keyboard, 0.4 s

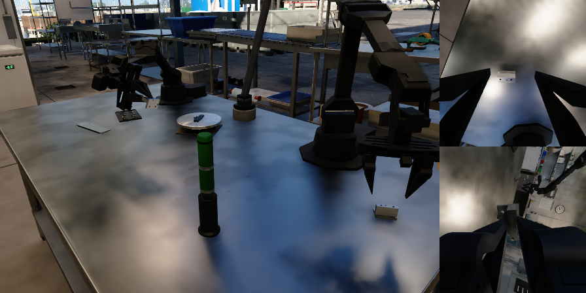R -225 248 947, 74 28 -61, 37 -93 3, 9. L 336 347 558, -1 100 0, -96 0 29, 62. Camera 438, -1 40 92, 100 3 0

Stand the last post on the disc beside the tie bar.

R> x9 L> d2 f4 w3
